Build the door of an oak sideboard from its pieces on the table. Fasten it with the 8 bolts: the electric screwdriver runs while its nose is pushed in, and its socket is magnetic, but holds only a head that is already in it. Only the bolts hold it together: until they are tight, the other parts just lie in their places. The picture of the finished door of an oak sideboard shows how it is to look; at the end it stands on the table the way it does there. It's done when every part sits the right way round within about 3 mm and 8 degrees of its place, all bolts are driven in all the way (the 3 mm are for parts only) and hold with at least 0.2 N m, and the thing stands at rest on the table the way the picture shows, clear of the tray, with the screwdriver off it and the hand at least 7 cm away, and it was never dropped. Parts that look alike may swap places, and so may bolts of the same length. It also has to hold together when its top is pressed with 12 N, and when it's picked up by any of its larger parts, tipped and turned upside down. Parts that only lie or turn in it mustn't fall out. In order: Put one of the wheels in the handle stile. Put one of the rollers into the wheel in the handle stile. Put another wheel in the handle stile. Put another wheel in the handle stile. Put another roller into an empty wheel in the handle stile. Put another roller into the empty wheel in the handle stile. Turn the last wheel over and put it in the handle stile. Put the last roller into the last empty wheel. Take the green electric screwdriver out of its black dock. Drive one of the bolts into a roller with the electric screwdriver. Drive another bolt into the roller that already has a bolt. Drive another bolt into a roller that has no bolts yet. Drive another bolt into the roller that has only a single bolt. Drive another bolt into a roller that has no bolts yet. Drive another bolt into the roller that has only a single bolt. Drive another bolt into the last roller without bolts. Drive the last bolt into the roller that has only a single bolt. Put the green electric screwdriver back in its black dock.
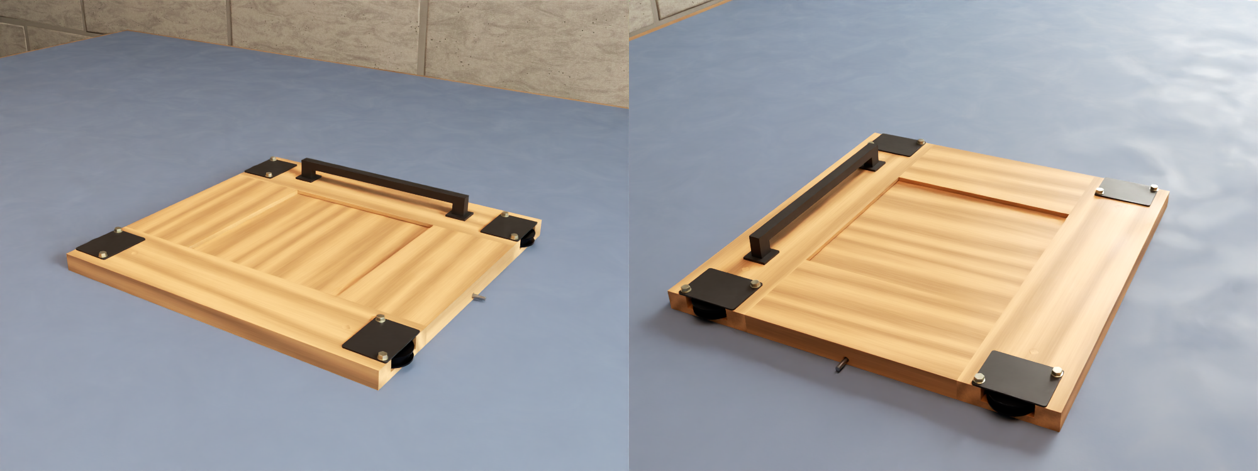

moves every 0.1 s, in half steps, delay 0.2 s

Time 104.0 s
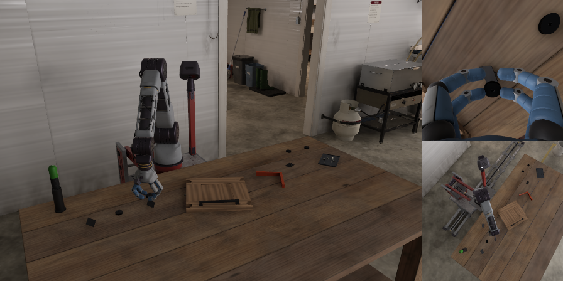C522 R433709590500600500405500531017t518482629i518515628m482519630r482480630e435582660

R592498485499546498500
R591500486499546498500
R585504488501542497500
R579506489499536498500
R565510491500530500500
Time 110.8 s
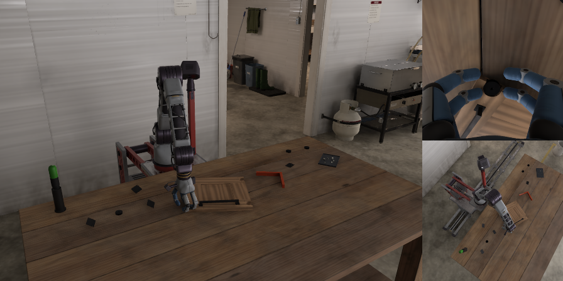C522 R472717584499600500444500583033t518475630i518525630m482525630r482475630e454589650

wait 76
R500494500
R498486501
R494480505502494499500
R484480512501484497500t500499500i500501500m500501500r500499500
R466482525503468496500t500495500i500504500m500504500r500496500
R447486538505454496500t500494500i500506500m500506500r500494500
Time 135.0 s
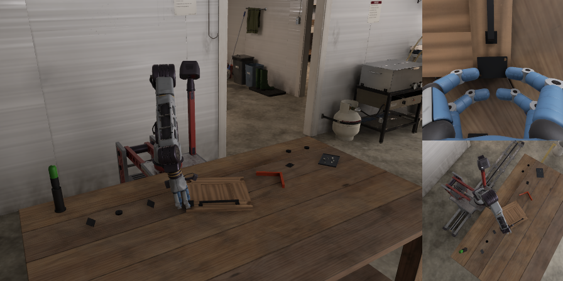C522 R471715586522598502508500400038t518473631i518527631m482513627r482487627e447587651

hold
hold
R501502502
hold
hold
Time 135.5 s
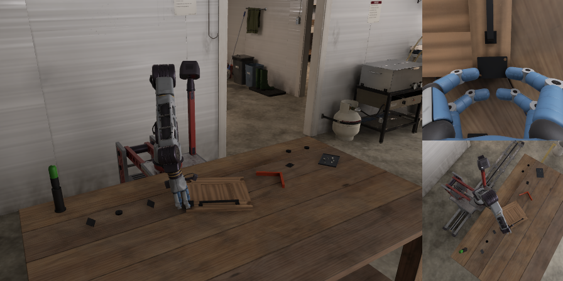C522 R471715586522597502508500400038t518473631i518527631m482513627r482487627e447587651

hold
R499500498
hold
hold
R502500499
hold
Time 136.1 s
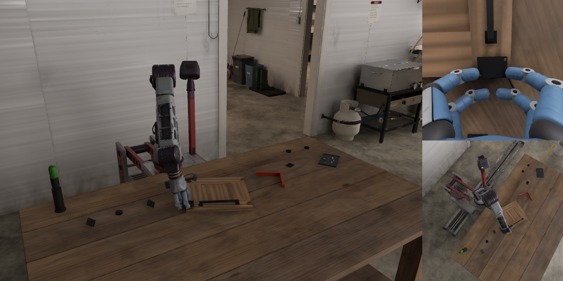C522 R471715586522598502508500400038t518473631i518527631m482513627r482487627e447588651

hold
hold
hold
hold
hold
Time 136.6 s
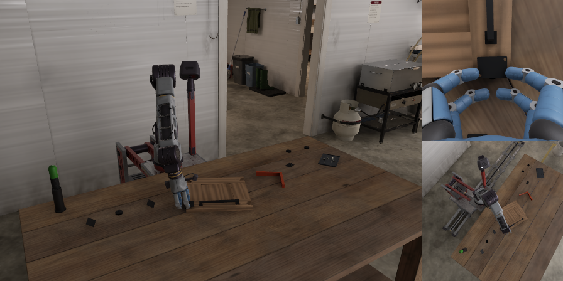C522 R471715586522598502508500400038t518473631i518527631m482513627r482487627e447588651

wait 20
R500502500
R498506501499500498500
R496510502500500496500
R498510501
R500506500
R501504502
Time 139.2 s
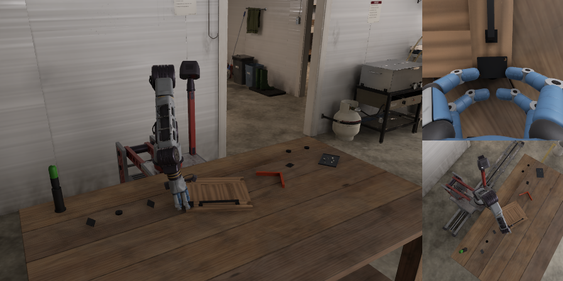C522 R471717586524597502508500400038t518473631i518527631m482513627r482487627e447588650

hold
hold
R500502500
hold
R501504497
R502504499
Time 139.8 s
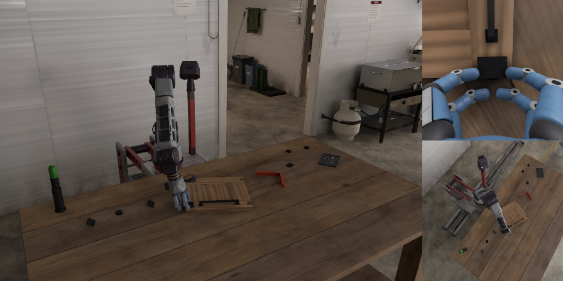C522 R471717586524597502508500400038t518473631i518527631m482513627r482487627e446588650

R501504502
Ri500489497
R499502503
R499504503
hold
